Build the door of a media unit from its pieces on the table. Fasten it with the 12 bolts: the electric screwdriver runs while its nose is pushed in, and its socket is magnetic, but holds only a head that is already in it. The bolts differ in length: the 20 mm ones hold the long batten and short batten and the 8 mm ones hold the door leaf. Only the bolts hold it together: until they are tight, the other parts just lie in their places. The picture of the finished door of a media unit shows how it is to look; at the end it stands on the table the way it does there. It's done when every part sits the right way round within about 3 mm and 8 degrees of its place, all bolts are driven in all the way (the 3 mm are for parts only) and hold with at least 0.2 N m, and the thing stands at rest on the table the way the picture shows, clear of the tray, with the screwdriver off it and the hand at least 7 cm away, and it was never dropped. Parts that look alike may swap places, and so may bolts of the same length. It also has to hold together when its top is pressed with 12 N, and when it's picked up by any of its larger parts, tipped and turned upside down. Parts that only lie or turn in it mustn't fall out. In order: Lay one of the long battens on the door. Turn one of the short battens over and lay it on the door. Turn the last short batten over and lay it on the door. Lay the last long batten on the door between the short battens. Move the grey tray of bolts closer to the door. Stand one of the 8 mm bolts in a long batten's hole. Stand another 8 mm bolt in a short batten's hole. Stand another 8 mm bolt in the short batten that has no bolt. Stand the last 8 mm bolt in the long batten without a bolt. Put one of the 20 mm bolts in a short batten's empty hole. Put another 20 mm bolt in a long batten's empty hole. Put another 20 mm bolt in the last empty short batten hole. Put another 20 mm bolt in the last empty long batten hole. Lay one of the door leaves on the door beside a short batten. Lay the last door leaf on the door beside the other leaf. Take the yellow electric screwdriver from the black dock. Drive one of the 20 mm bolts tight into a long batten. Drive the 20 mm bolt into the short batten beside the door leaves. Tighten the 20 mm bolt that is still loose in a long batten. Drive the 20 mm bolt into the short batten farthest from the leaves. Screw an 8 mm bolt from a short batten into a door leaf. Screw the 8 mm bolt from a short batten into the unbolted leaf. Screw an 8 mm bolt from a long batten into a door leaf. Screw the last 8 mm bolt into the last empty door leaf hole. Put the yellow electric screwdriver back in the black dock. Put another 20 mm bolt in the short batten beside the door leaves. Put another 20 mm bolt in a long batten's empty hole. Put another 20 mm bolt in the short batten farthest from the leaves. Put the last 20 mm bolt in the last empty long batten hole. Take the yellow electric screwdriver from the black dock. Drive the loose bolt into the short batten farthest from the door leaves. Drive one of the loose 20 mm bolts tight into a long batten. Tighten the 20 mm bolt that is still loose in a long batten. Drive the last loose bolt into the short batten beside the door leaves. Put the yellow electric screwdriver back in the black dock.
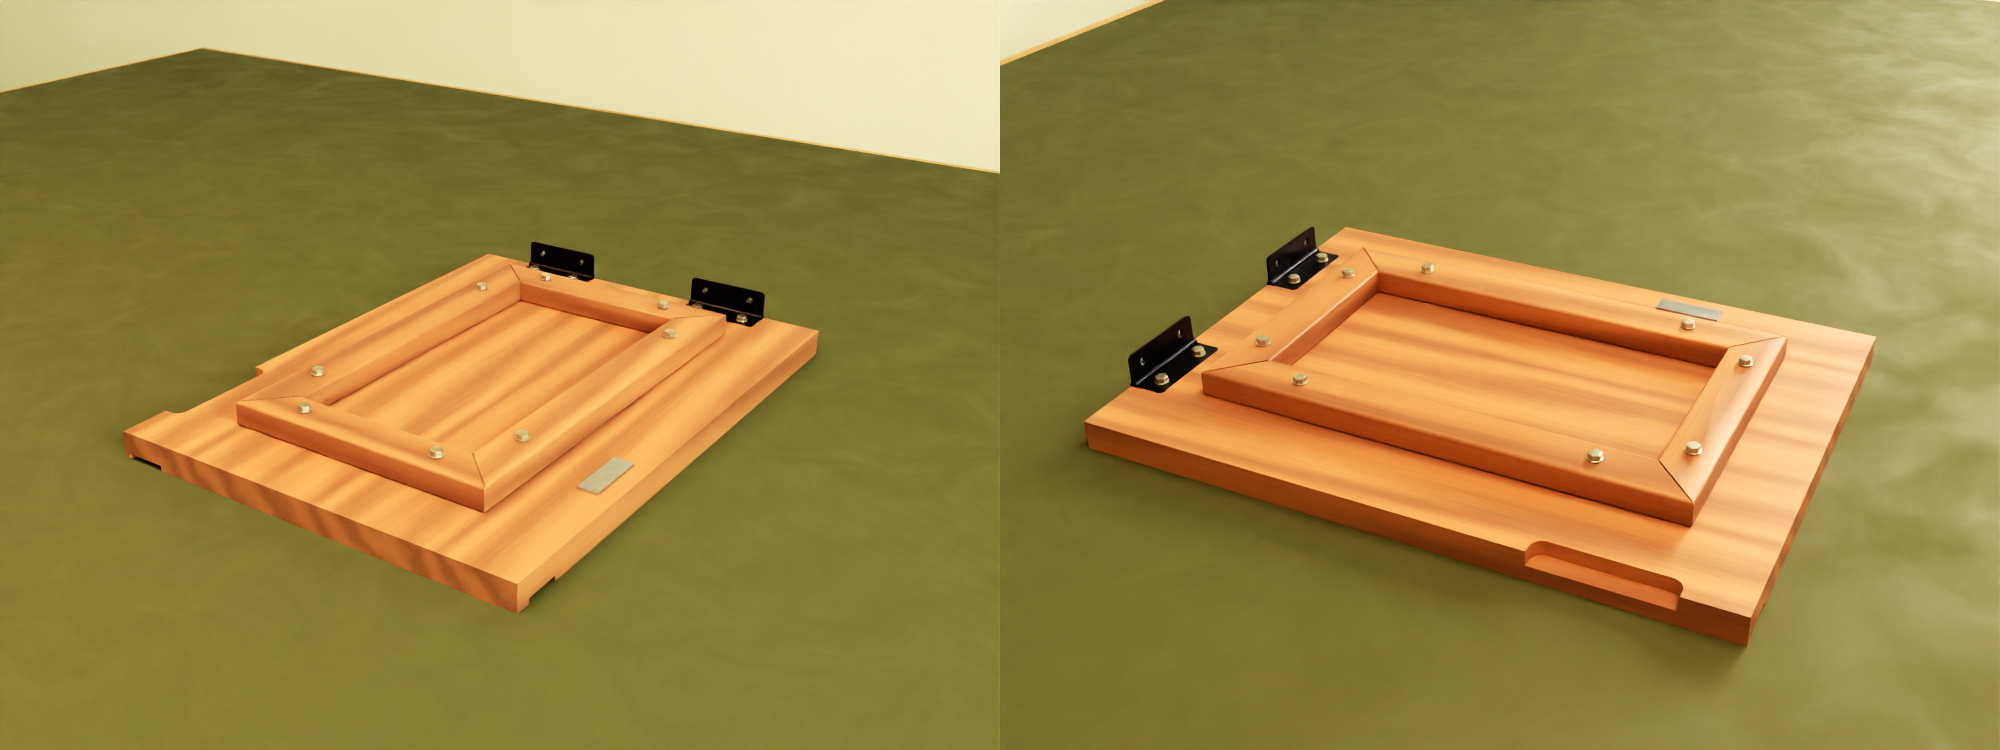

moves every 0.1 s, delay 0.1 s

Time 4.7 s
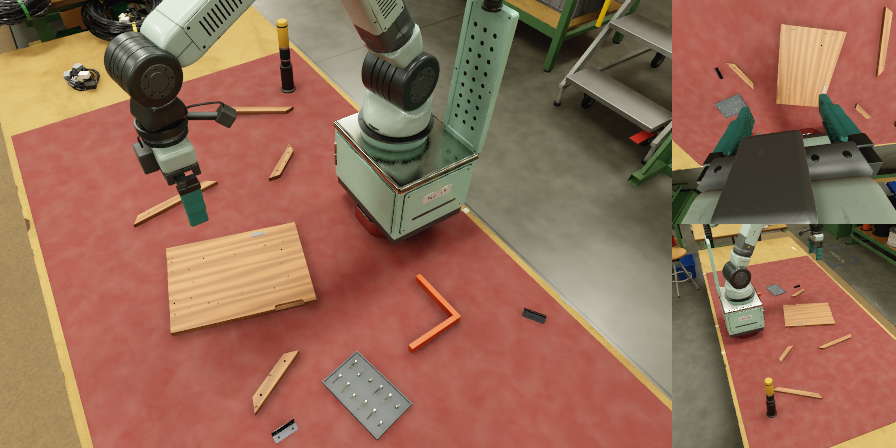C550 R437645384500600500448500586094e495559435

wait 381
R499502504500500500497
R495508513
R490515524500499500496
R485521535500498500500
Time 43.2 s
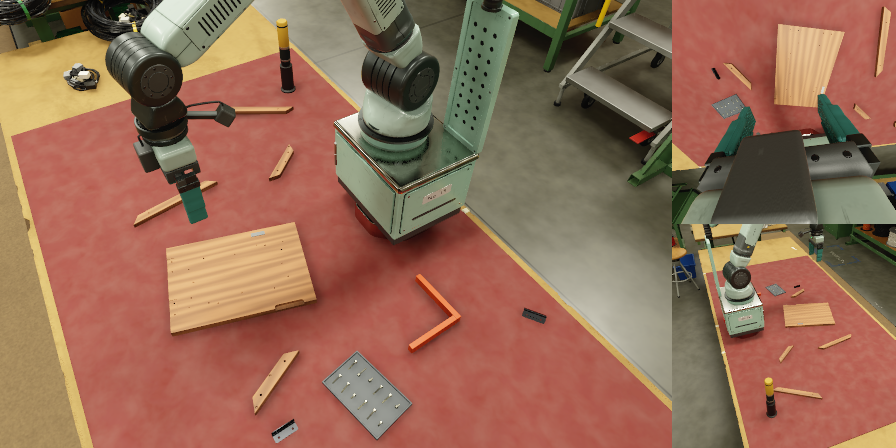C550 R435648390500600500448500585087e494559437

R483525541500498500495
R484527544500498500500
R485528544500498500495
R484529543500498500500
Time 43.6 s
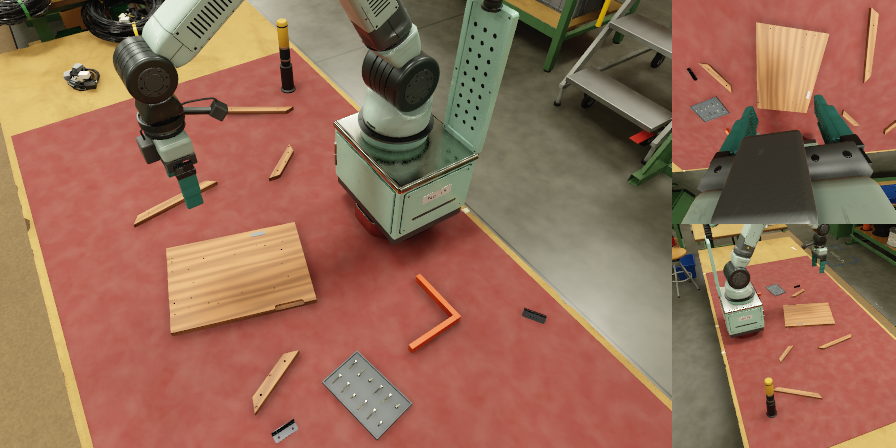C550 R429658405500600500446500584077e491559441

R484530541500498500496
R483530541500498500500
R482530541500498500495
R483531542500498500500
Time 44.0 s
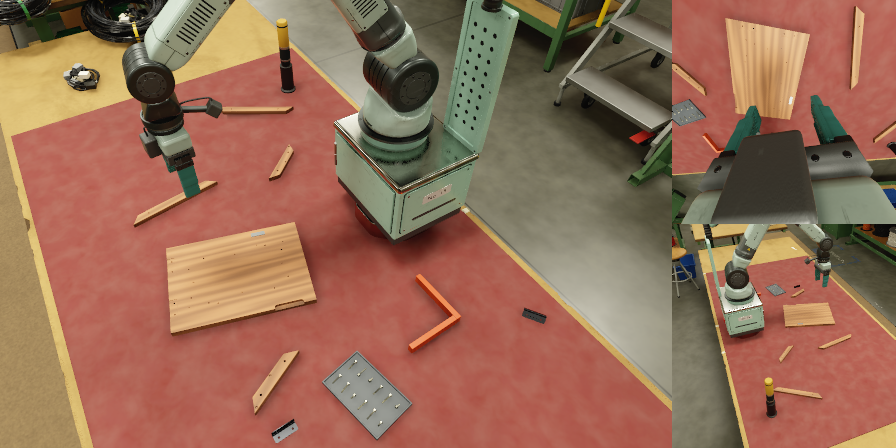C550 R421672424500600500443500582068e482563446

R485533541500498501496
R485533540501498501500
R485535540501498500496
R486534538
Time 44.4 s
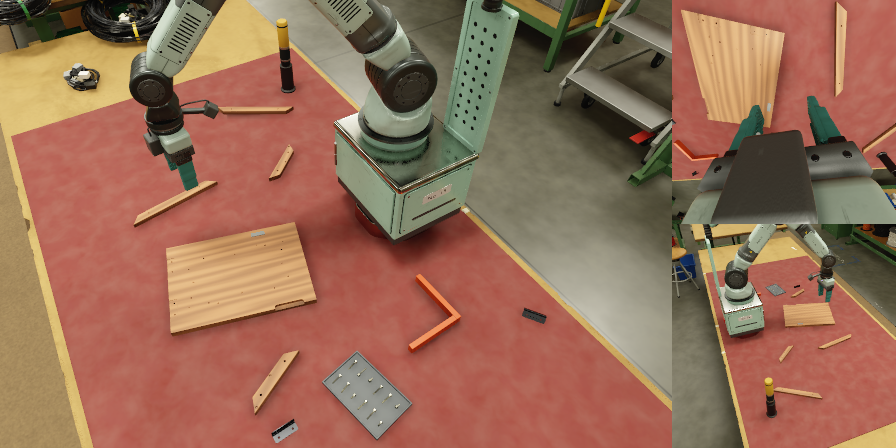C550 R415685441500600500440500580060e471569451

R486536537500499500496
R486536535500498501500
R486536536500498501496
R486536537500498500500
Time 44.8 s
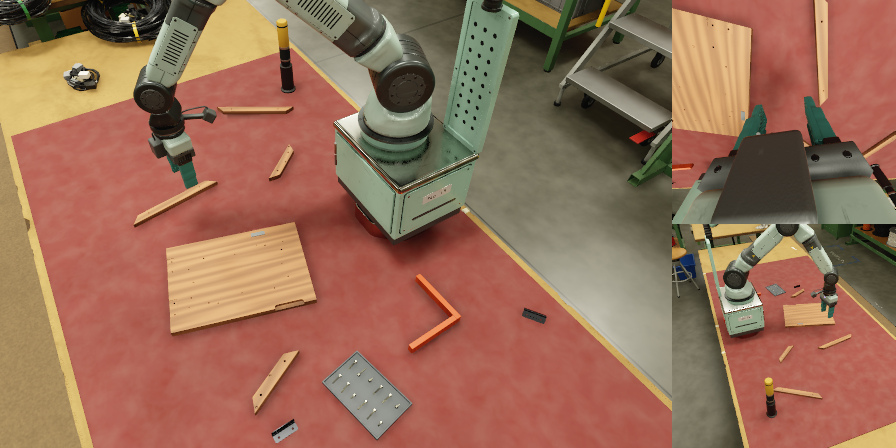C550 R409701457500600500438500579052e460579459

R486535537500498500496
R486535536
R487532531500499501500
R490526523
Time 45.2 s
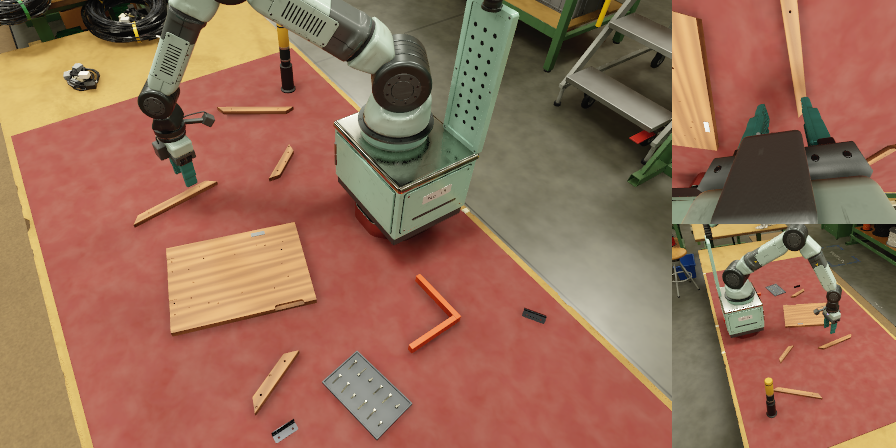C550 R403715471500600500437500577048e451591469

R493519516
R496508507
R498502502500499500503
hold
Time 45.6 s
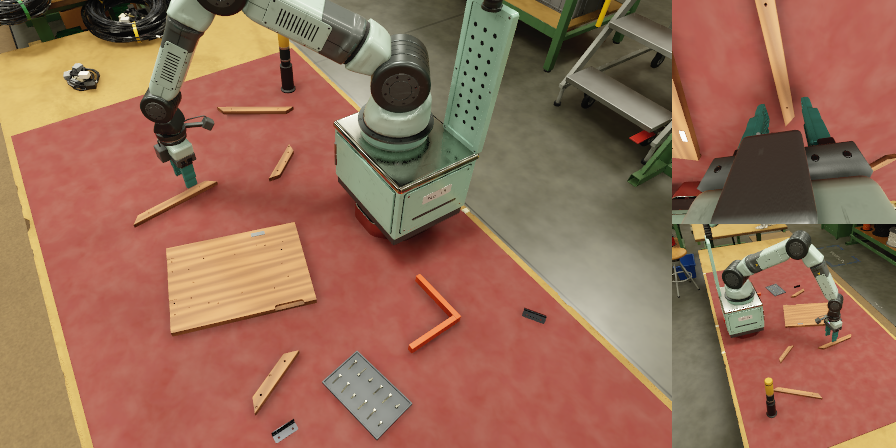C550 R401720475500600500436500577048e448595471

R500500500500500500497
hold
hold
hold
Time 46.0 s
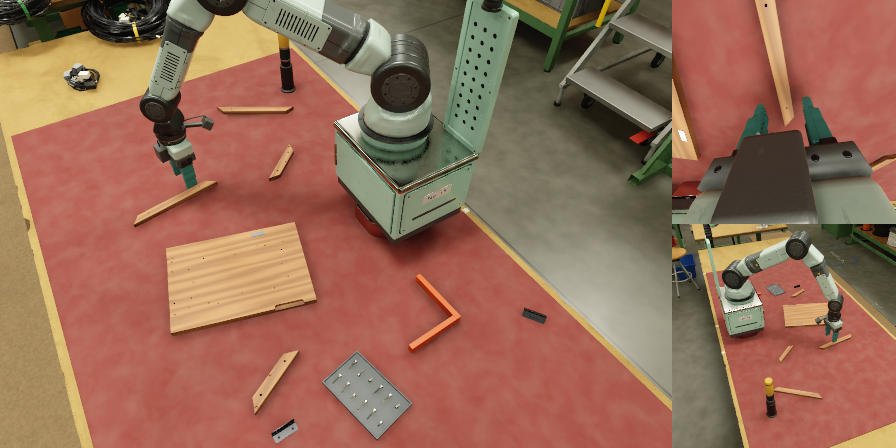C550 R401720475500600500436500577046e448595472

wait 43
R498502499500500500494
R492508494
R487514489500500500489
R484517488
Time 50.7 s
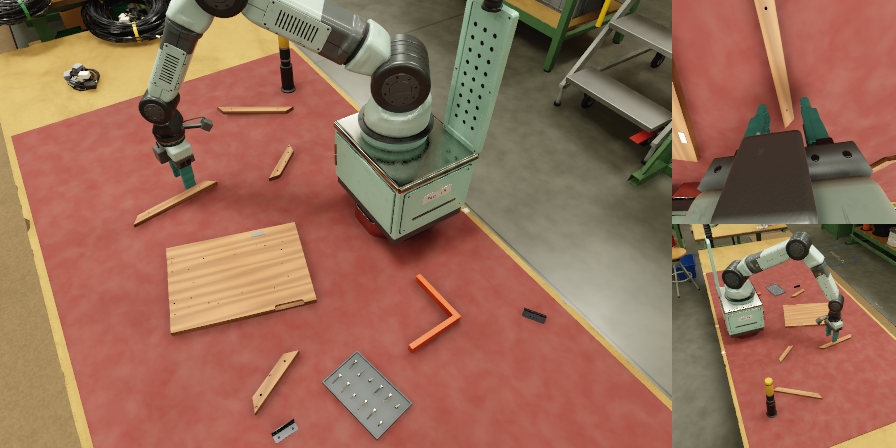C550 R399722474500600500436500577046e446599470

R485519489
R491519494
R497517498
R499513499
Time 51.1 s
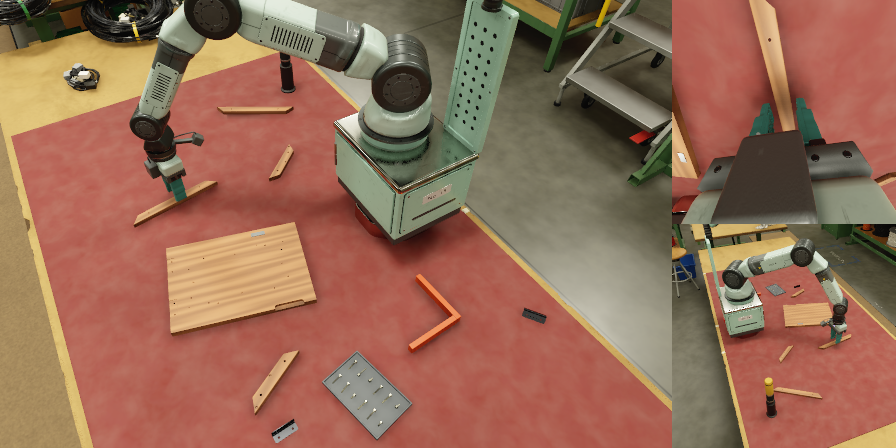C550 R394730470500600500436500577035e443607468

R499509499
R500504499
R500502500
hold
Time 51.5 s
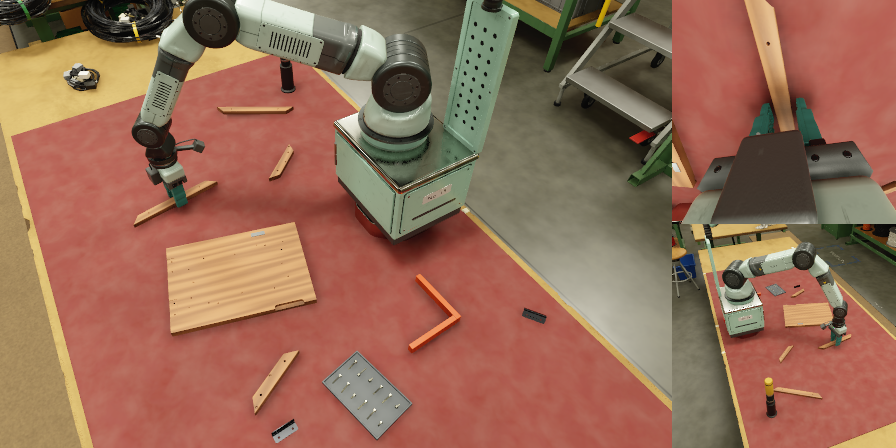C550 R394733470500600500436500577035e442609468

hold
R500500500500501500465
hold
hold
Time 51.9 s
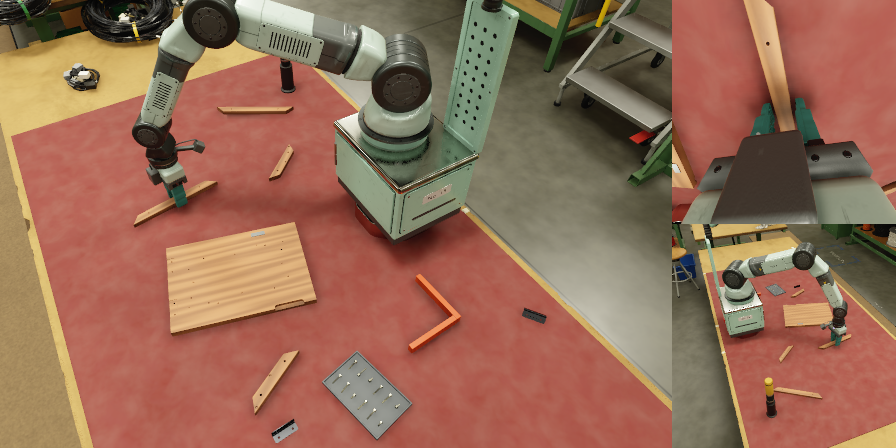C550 R394733470500600500437500577025e442609468

hold
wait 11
R500498500
R500489500
R500479499
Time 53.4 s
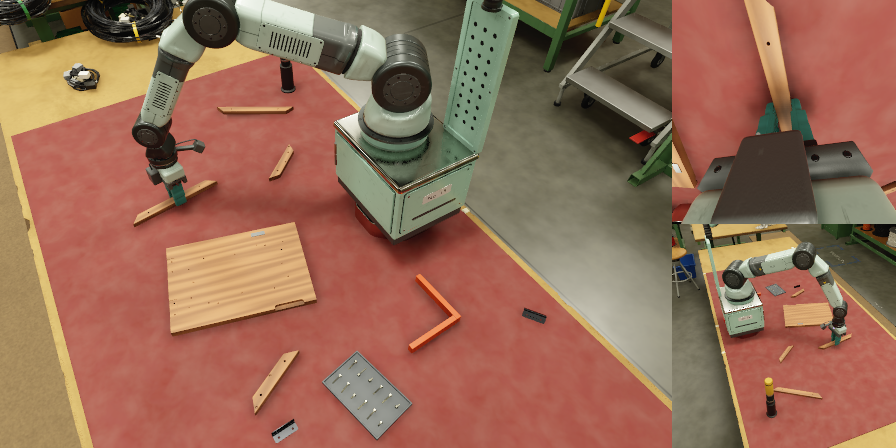C550 R394732470500600500437500577022e442607468

R503472496
R507470492500501500500
R513474482500503500500
R519481472500505500500
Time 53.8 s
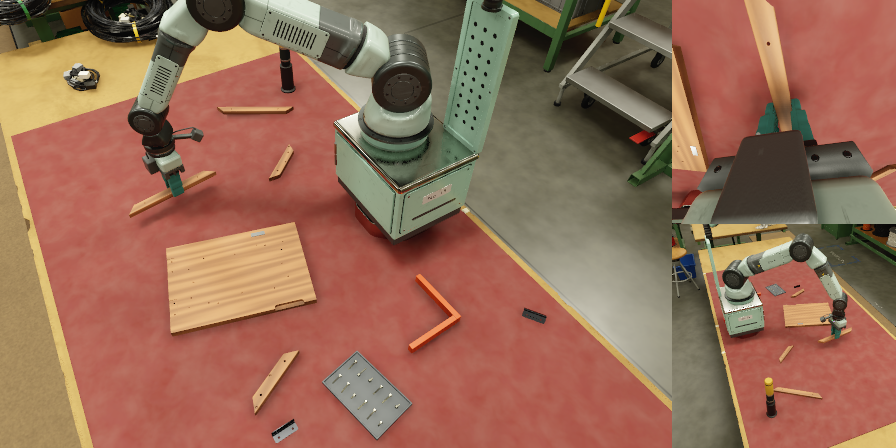C550 R397720466499600500438500579022e447597465

R525487462500506499500
R529491459500506499500
R530493457500507500500
R531495458500507500500
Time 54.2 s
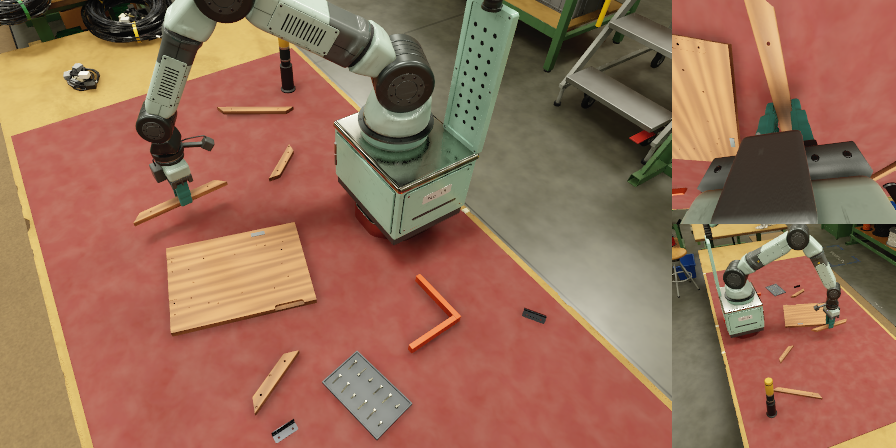C550 R408716449499600500446500584022e453589453

R530497460500507500500
R531498458500507500500
R531500458500507499500
R531502457500507499500
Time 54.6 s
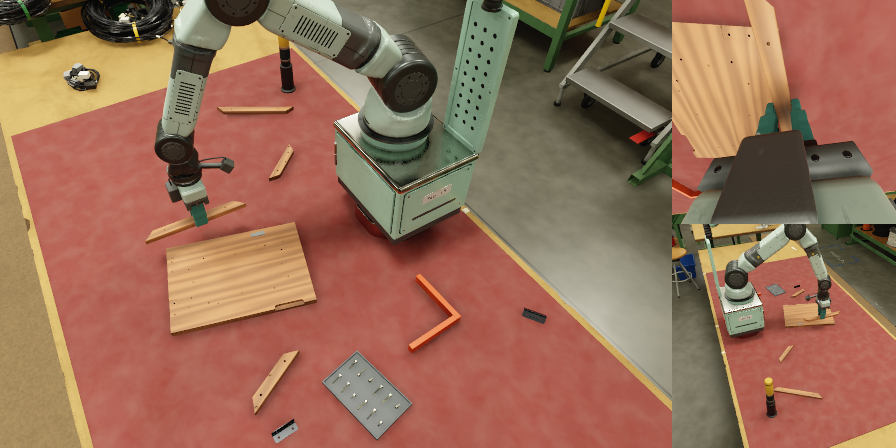C550 R419715435499600500453499588022e457585444

R531504458500507500500
R531506458500507500500
R529508458500507500500
R527510458500506500500
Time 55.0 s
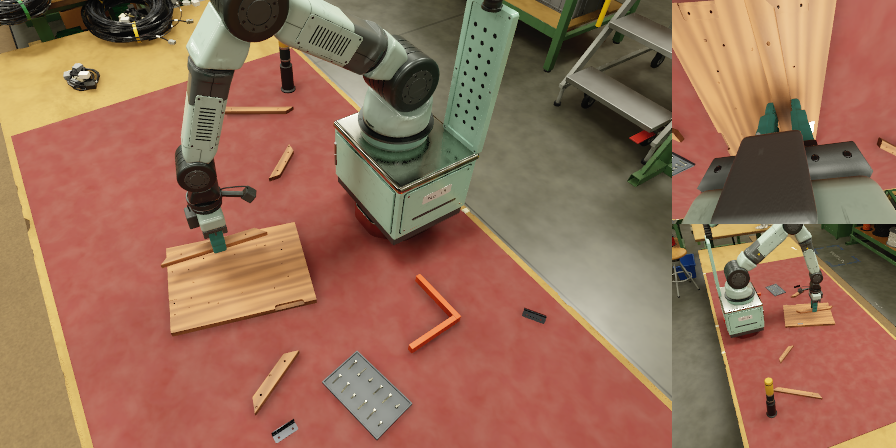C550 R432717417499600500463499593022e464584429

R527511458499506500500
R528511459499506500500
R523511468500505500500
R517512478500504500500
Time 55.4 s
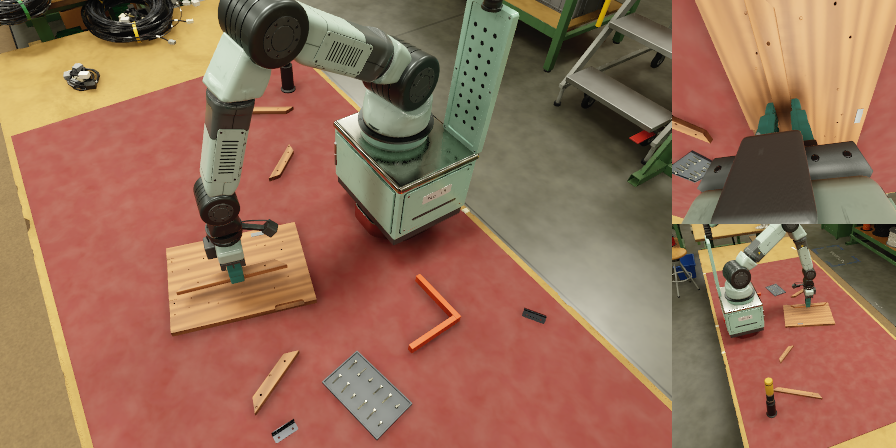C550 R445722399499600500472500596022e473588413

R509514489
R503515496
R500510500
hold
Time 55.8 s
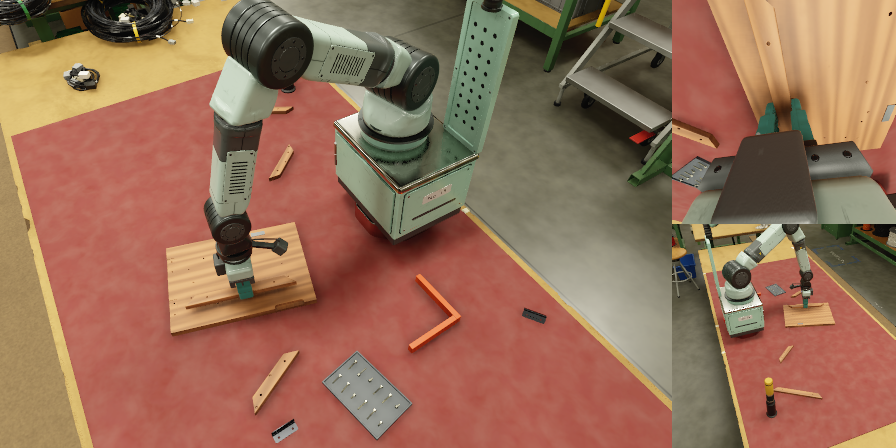C550 R447728396499600500474500597022e472593410

hold
hold
R500500500
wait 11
R499501500
R498502500
R498503500
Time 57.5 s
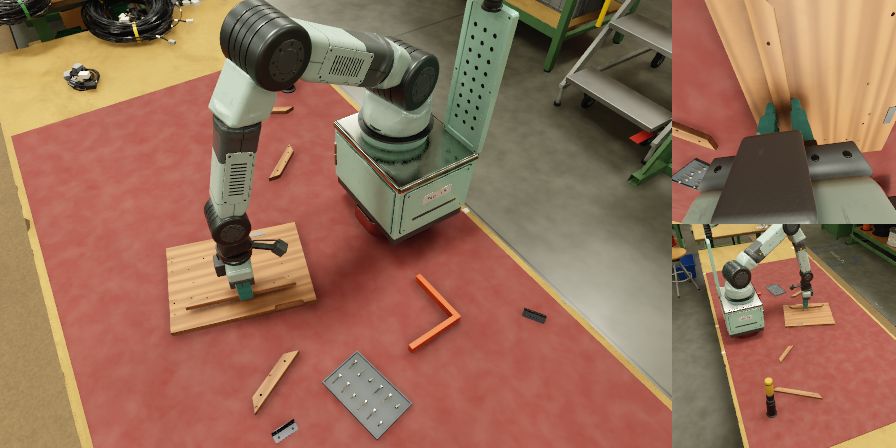C550 R447728396499600500474500596022e472593410

R499503500
R500502500
R500502500
R500503500
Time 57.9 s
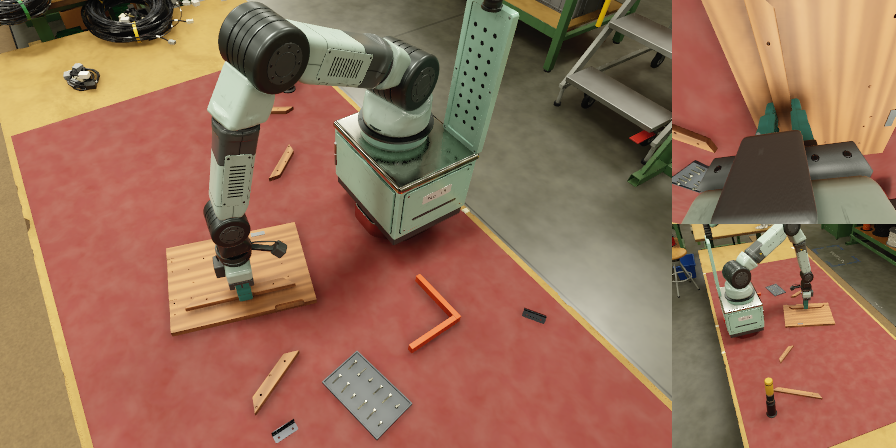C550 R446729396499600500474500596022e471594410

R500503500
R499503500
hold
hold
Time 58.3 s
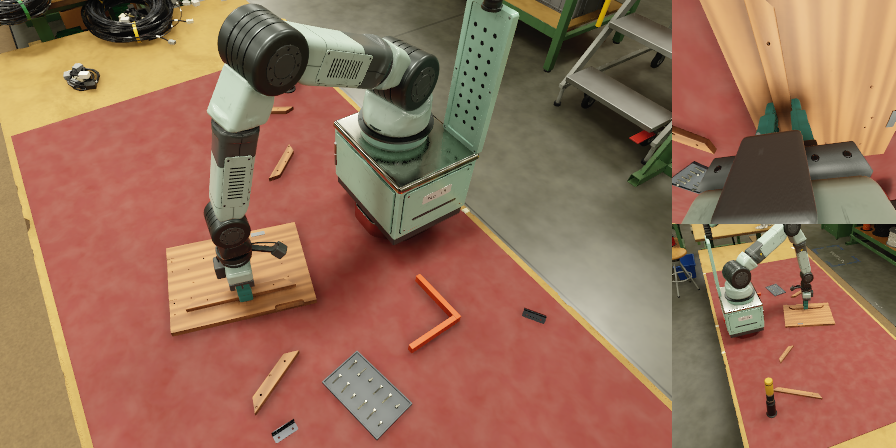C550 R446730396500600500474500596022e471595409

hold
R500503501
R501502501
R501502500
R500503499
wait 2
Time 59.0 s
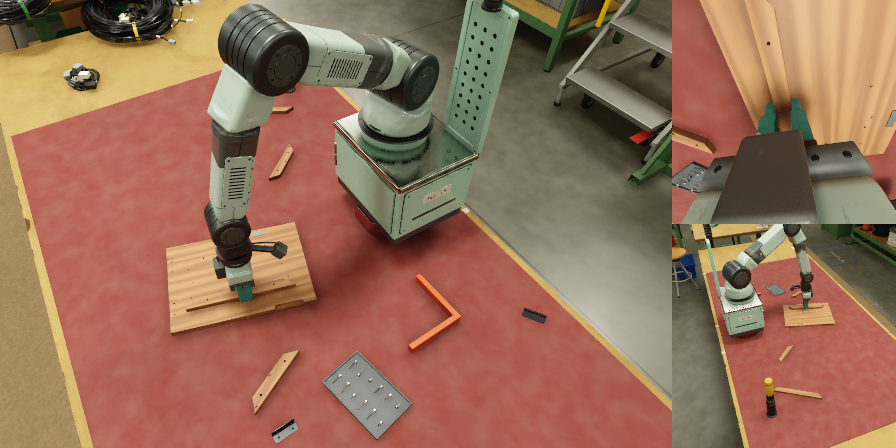C550 R447730396499600500474500596022e471595409

R500503500
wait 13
R500503500500500500515
R500503500500500500512
hold
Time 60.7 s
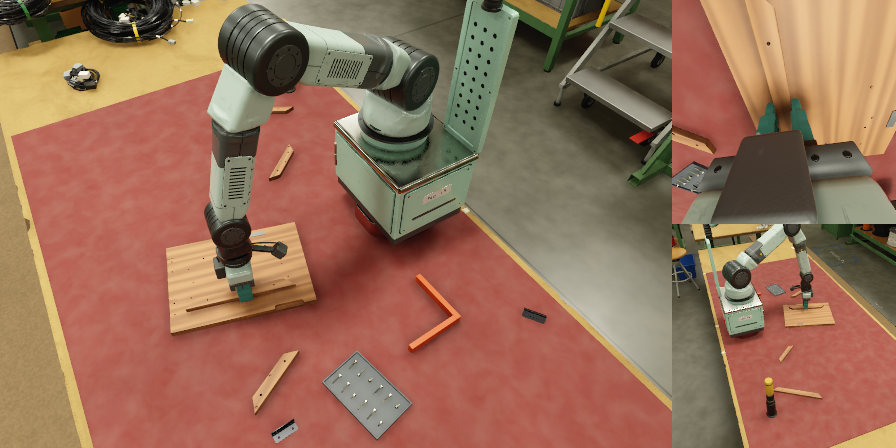C550 R447730396499600500474500596022e471595409

hold
hold
hold
R500497500
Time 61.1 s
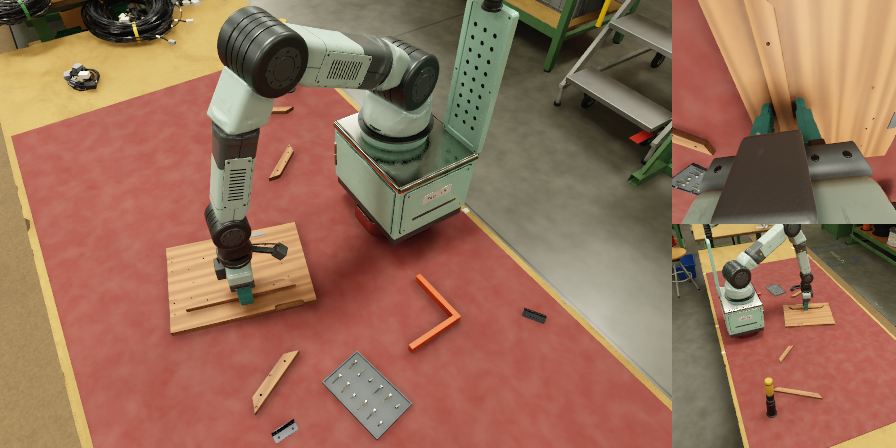C550 R446731396499600500474500596034e471595409

R500490500
R503483501500500500507
R508478502
R511478504500500500512
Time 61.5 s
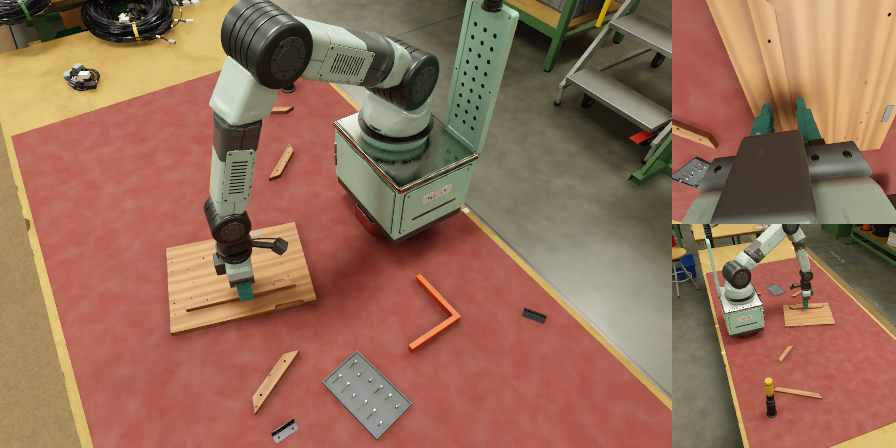C550 R447726396499600500474500596040e473592410

R511481504
R509486503
R505493501
hold
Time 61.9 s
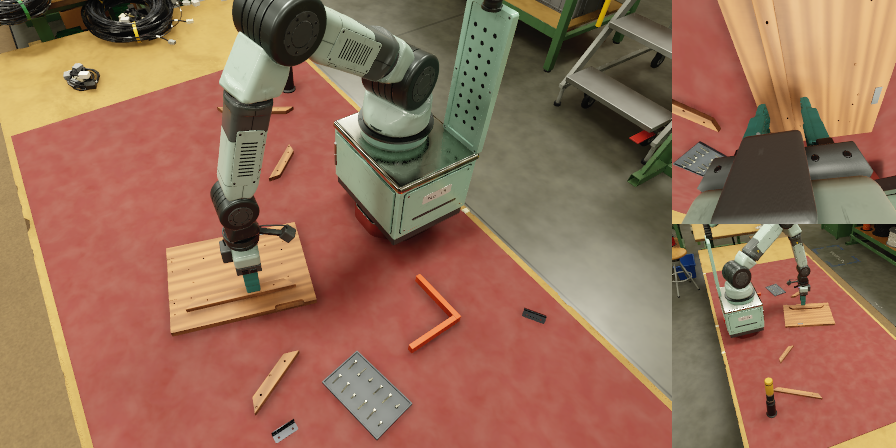C550 R451719398499600500474500596046e478584412

hold
R500500500
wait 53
R499500502
R496500511500498500500
R493500523500495500500
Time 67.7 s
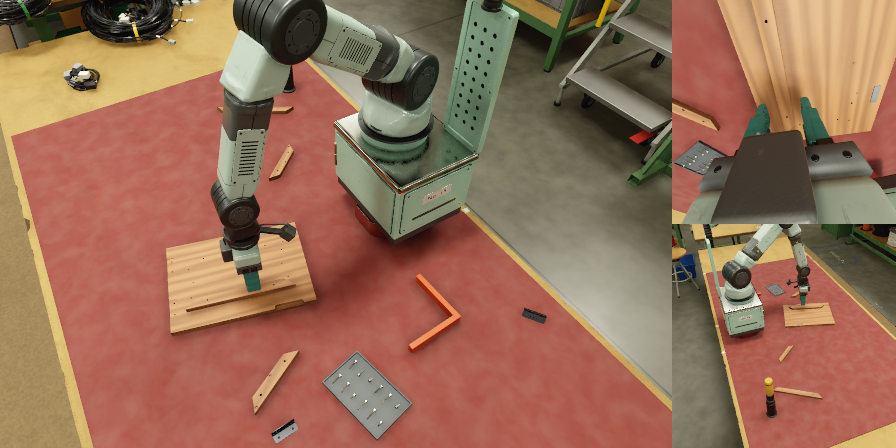C550 R451719399499600500473500596046e477584414

R489500537500491500500
R486500545500489500500
R484502551500488500500
R485502551500487500500
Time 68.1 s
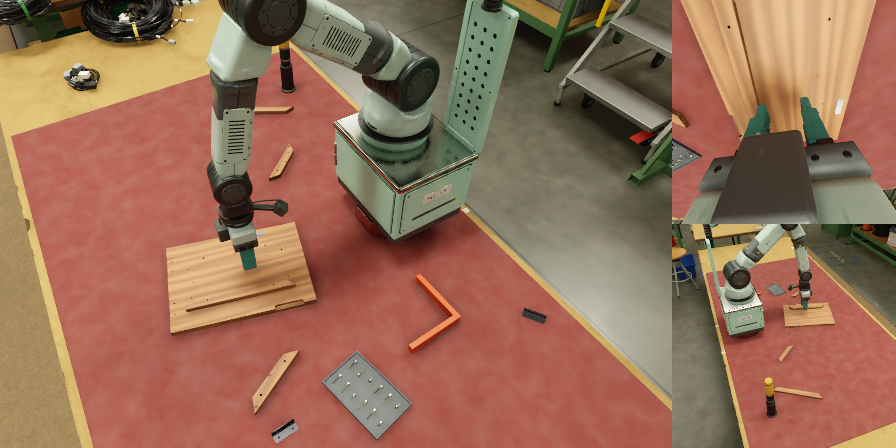C550 R446719414499600500461500592046e471582422

R487501551500487500500
R490500550500488500500
R494501549501488500500
R497501549501488500500
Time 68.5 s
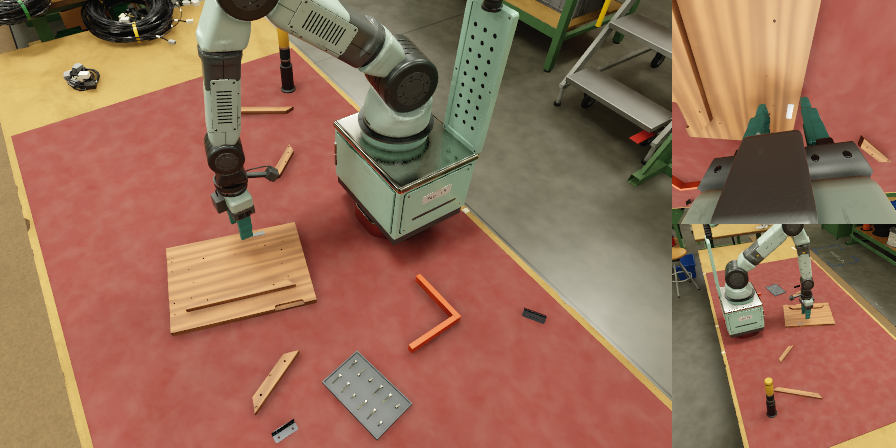C550 R441719438499600500443500582046e461581444

R499500549500488500500
R501499550500488500500
R504499547500488500500
R508499547501487500500
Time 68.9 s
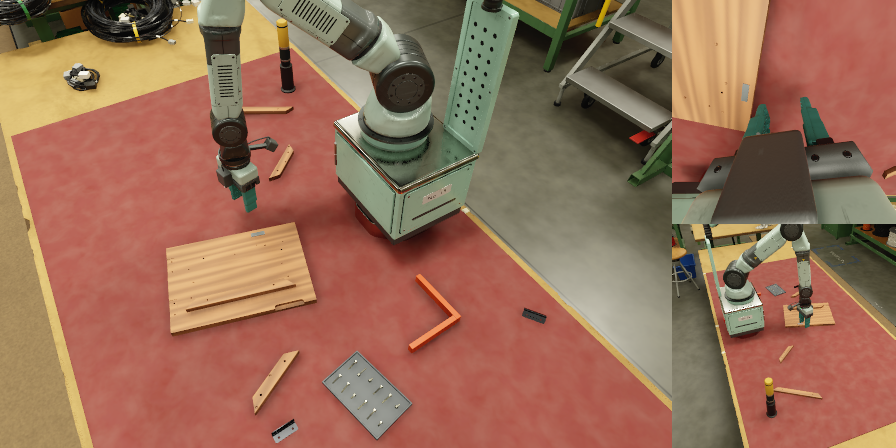C550 R441719458499600500429500571046e458581461

R510498547501487500500
R511498548500488500500
R514500546500488500500
R518502547500487500500
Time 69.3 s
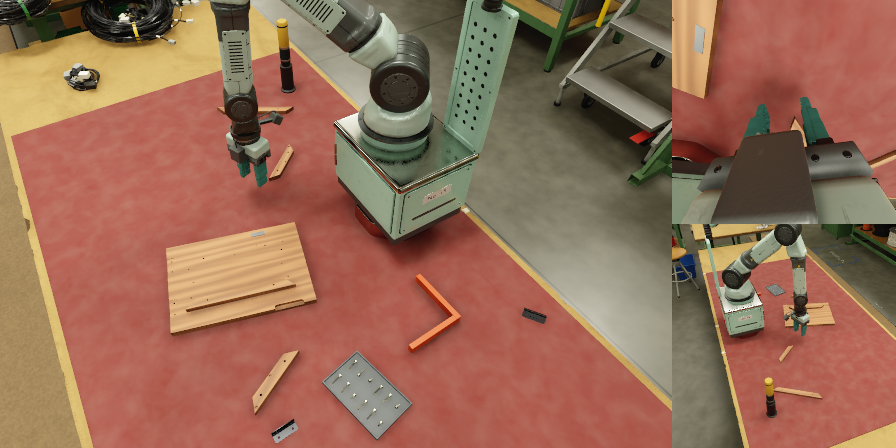C550 R445719476499600500419499559046e459580474

R521502547501487499500
R522501546501488500500
R525500544500488500500
R526500542500488500500
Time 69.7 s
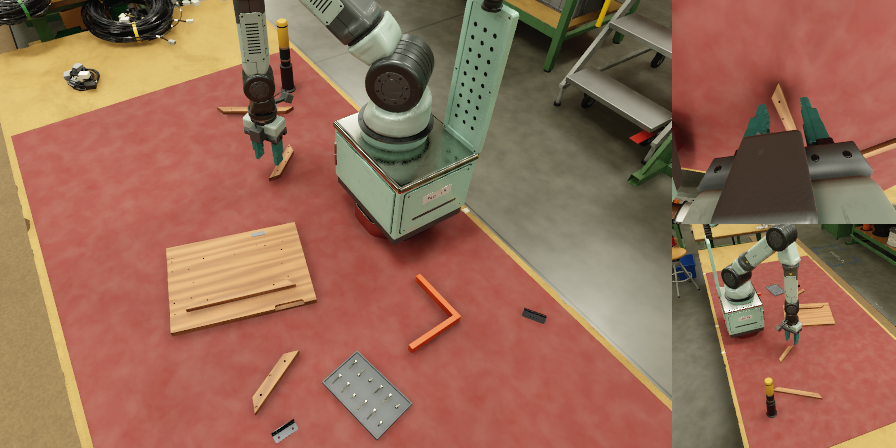C550 R455719497499600500408500540046e465579494

R520501533500491500500
R513502523500494500500
R507502513500497500500
hold
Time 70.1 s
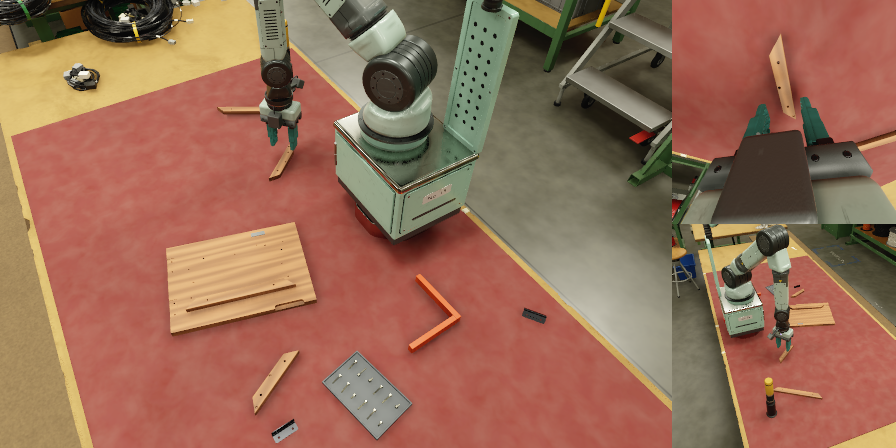C550 R461720508499600500405499531046e470580503

hold
hold
hold
hold
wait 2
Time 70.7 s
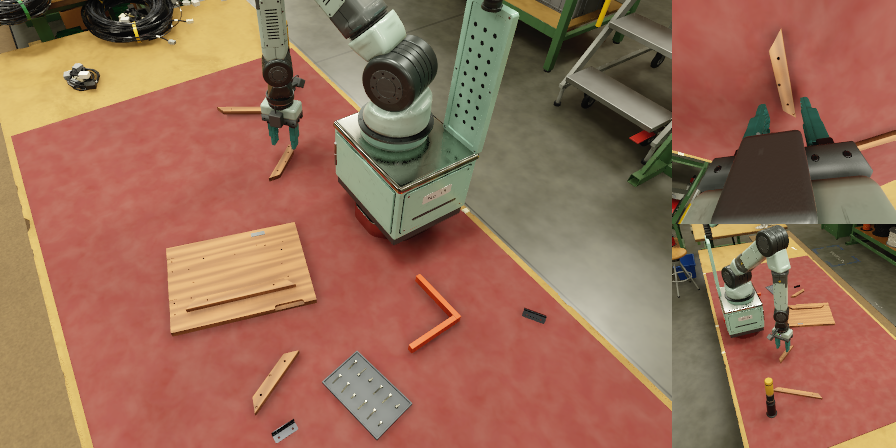C550 R462720508499600500405499531046e470580503

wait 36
R498504497500500500491
R495512492
R494519490501500500488
R496522491
R499520494500500500500
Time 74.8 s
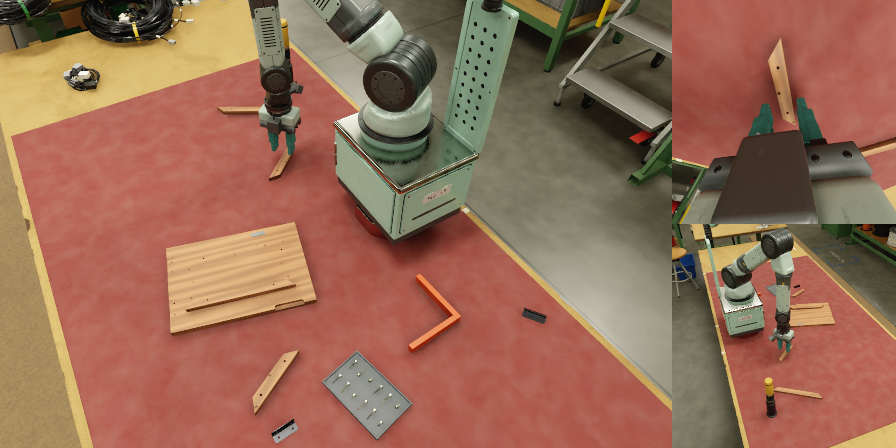C550 R460725505499600501405499531034e461586498

R500516498
R500512500
R500509500
R500506500
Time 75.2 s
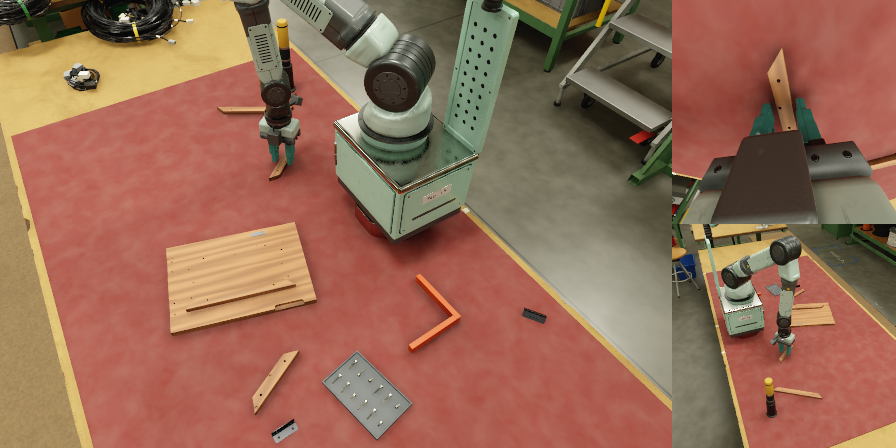C550 R460731504499600500405499531034e457591498

hold
hold
hold
R500500500500500500466
hold
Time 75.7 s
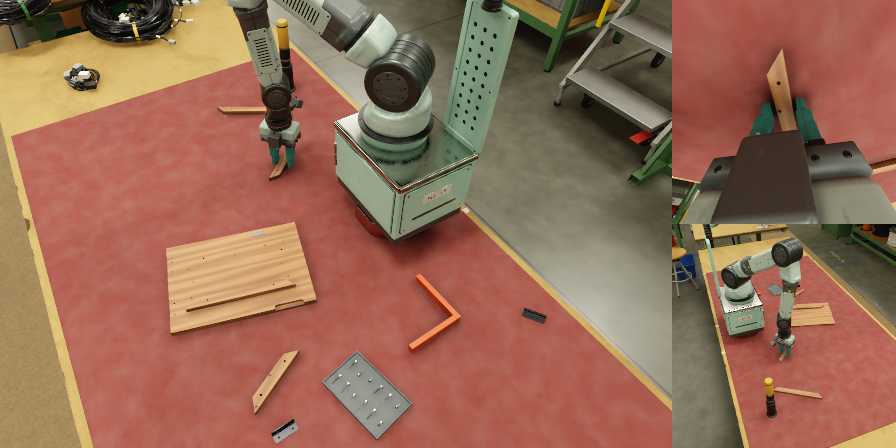C550 R460733504499600500405499531034e456593497

hold
hold
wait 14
R500499500
R500491499
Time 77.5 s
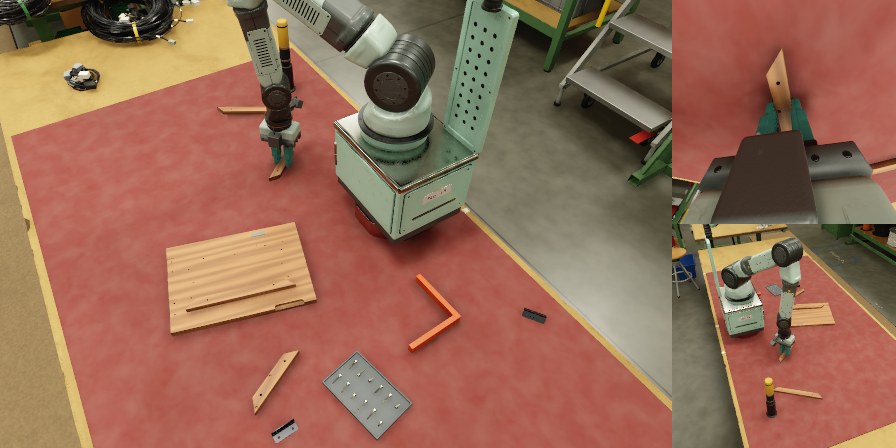C550 R460733504499600500405499531022e456593497

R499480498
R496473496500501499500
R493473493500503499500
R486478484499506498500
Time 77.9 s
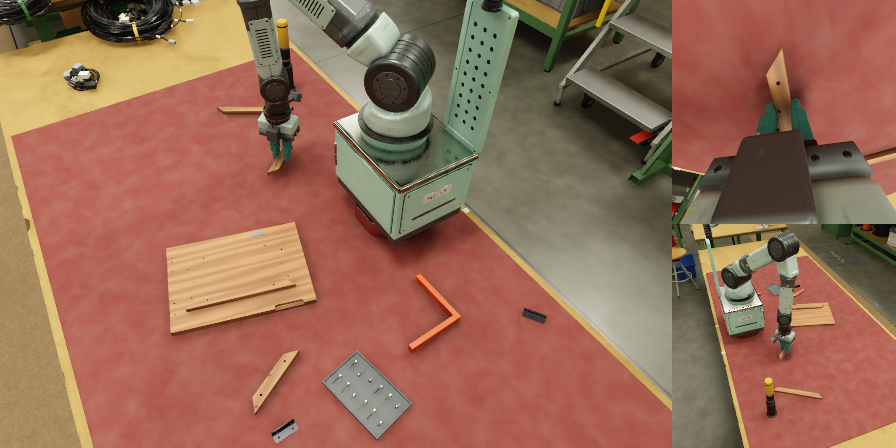C550 R459725503500600500405500532022e463583497

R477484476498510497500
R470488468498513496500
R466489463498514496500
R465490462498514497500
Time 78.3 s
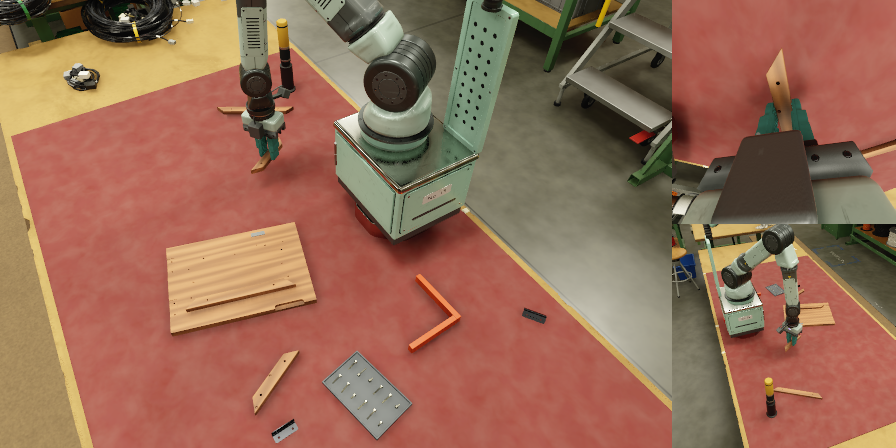C550 R449718492504600498411505546023e464580493

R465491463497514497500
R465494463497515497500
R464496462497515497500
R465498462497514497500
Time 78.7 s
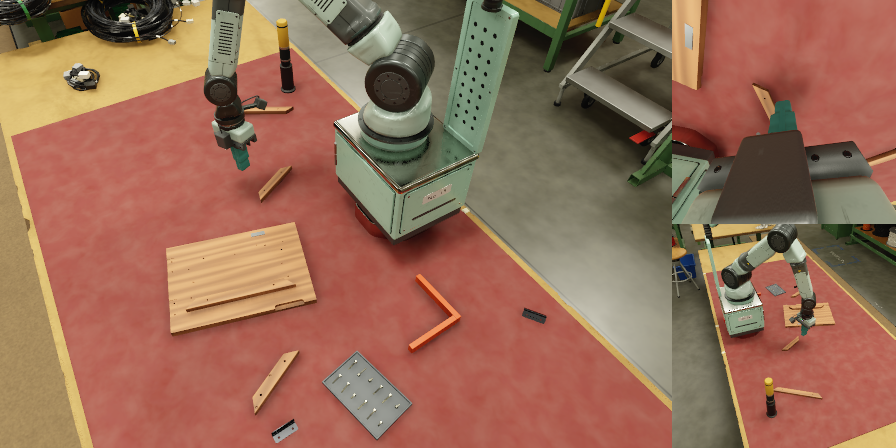C550 R434715476508599493423510563000e460582486

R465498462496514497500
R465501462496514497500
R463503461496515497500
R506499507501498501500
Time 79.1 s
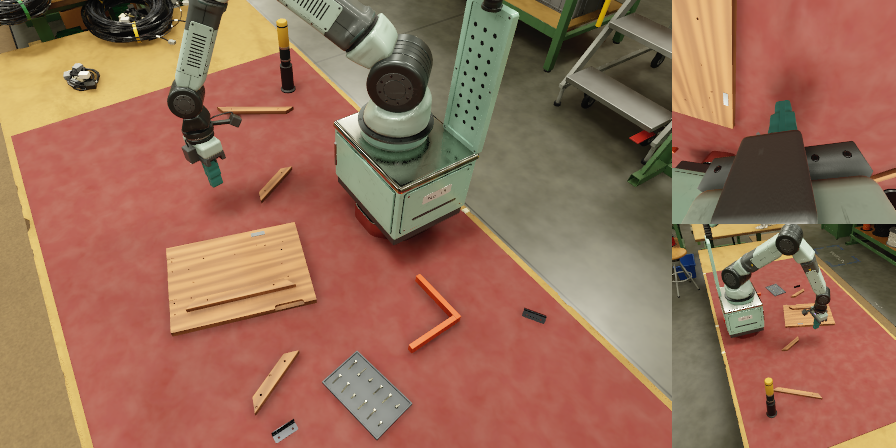C550 R419714460511599487438517577000e453588480

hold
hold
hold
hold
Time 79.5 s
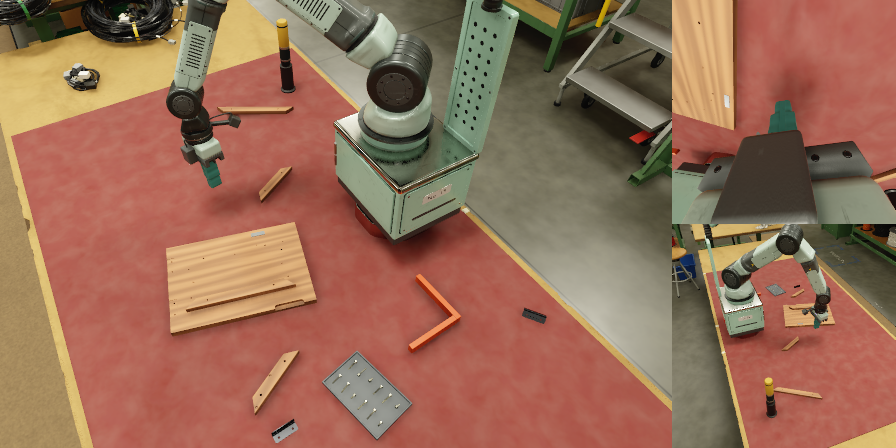C550 R423714464510599488435515574000e456585482

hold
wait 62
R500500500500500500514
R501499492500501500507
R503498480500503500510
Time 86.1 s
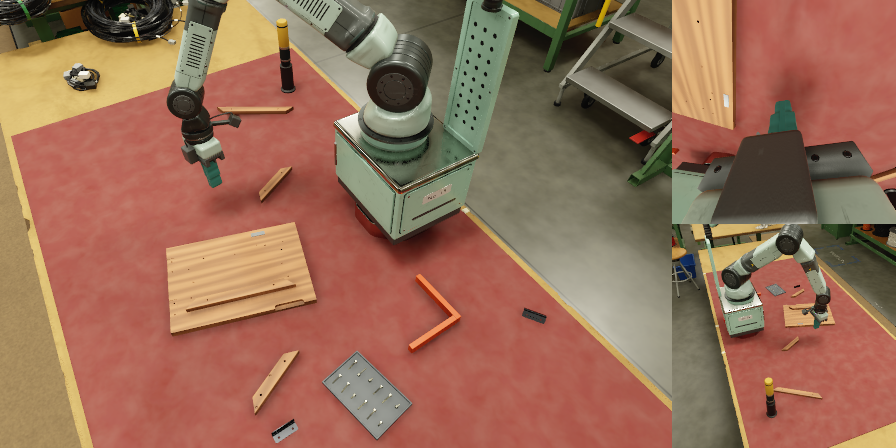C550 R423714463510599488435515575004e456585481

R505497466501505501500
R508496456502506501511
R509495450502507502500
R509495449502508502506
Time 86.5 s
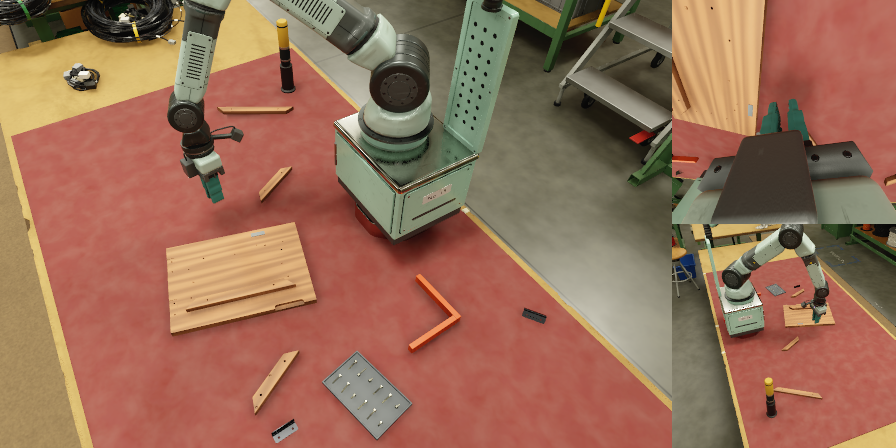C550 R426712446507599490442513580015e457582468

R508497448502508501500
R508499447503508501506
R509501447503508502500
R509503447502508502505
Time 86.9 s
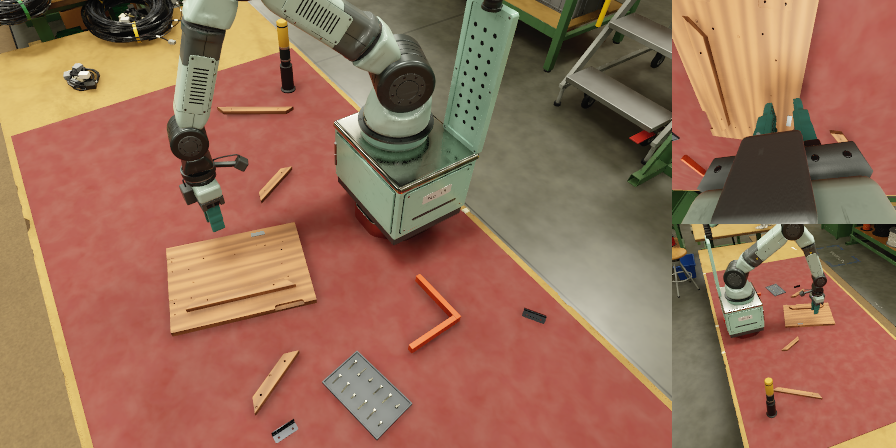C550 R430712424504600493451508587027e460581447

R509504450502508501500
R510505449502508501506
R510507448502507501500
R509510447502508501506
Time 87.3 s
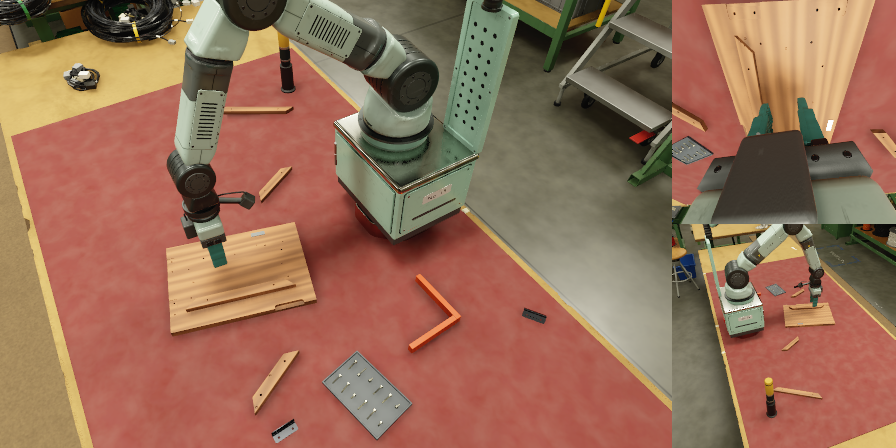C550 R433713405502600495460505592038e464583433

R508511447503508501500
R507512449503507501500
R506511457502506501500
R506510469501505501500
